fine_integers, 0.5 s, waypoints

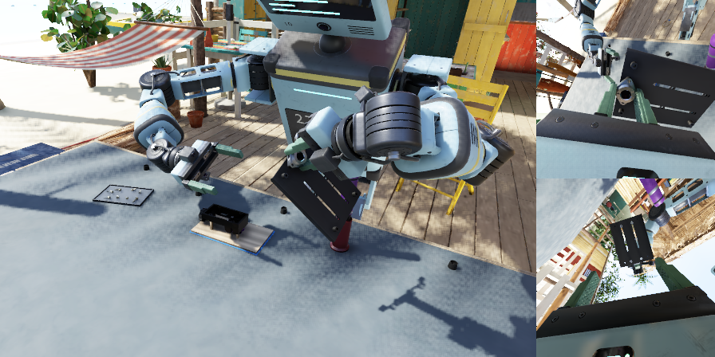R 525 -87 203, 13 99 11, -87 6 49, 99. L 565 106 302, -36 -76 -54, -29 64 -71, 31. Base. Camera 1109 324 566, -78 -40 -47, -47 88 4
52470,-8660,20266,-7501,14972,15487,9872,56521,10604,30235,1457,-24134,11535,3079,0,0,0

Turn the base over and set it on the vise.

50544,-6573,22974,-6980,10996,10195,8376,54004,2145,33360,-3395,-23726,14784,0,-2,1,0
